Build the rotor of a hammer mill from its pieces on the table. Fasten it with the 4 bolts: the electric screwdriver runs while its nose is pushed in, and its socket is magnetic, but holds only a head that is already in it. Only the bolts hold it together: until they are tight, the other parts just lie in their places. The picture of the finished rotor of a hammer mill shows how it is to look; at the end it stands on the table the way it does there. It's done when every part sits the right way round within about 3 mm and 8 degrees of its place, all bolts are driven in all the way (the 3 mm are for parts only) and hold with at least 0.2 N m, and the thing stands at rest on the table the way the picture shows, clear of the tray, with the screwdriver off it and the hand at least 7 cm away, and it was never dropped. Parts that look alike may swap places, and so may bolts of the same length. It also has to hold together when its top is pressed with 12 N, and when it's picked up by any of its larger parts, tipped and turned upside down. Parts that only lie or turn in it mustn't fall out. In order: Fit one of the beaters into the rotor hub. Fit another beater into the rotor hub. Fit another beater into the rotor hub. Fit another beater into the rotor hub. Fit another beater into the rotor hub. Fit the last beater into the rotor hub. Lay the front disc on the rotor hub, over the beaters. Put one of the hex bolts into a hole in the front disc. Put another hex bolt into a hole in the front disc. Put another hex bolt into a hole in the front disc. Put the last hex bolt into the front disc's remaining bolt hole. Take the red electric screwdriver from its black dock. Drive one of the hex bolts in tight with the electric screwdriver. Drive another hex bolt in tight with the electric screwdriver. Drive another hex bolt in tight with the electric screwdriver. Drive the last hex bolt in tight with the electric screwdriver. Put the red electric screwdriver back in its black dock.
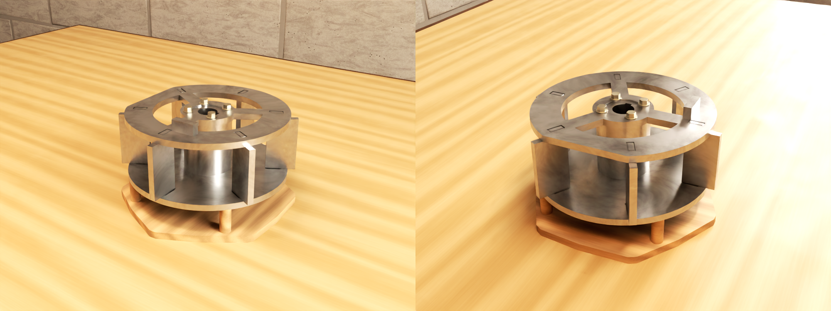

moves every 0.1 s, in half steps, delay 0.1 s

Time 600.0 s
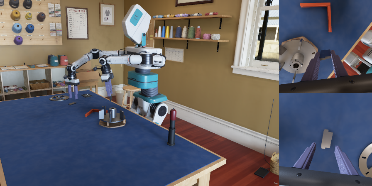C515 R357644727501600499415502552059e395550786 L451612651516597517511481598033e512540621

R500516502 L528534452491492484500
L517552474493496491500e493514503
R500502500e500498498 L508562491497498495500
L500558498
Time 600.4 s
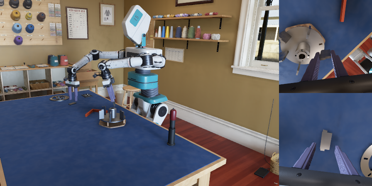C515 R357646727500600499415501553059e395551786 L455621644524596513506485599033e512542621

L500548500
L502534502
L500518502
L500508502
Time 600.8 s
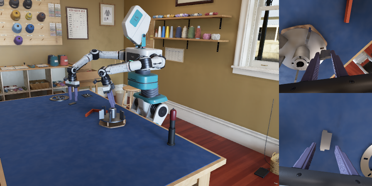C515 R356646727500600499415501553059e395550785 L455630644524596513505485599033e510547621

hold
hold
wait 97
L500502500
L500508502
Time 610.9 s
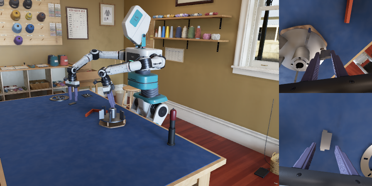C515 R356646727500600499415501553059e395550785 L455631644524596513505485599033e510547621

L498510502
L498508500500498502500
L496504497
L494502497500500500500
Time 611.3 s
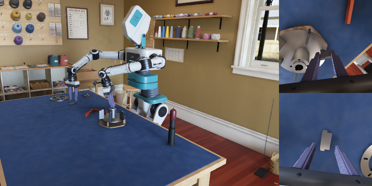C515 R356646727500600499415501553059e395550785 L455632644523596514505485599033e510548621

L495502495
L497502495498500502500
L499502496494498509500
L500500498491498517500
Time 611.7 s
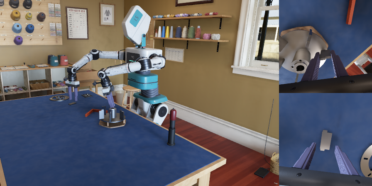C515 R357646727500600499415501553059e395550785 L454633644521597512505487599033e511548621

L504502503488498520500
L504502503488498522500
L506502503488500522500
L506502503490500521500e536488490
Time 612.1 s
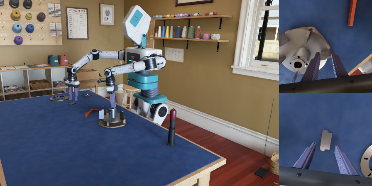C515 R357646727500600499415501553059e395550785 L456633645506600503505497600033e520547618

L504502503494500513500
L502502502
L502504502
L502504502
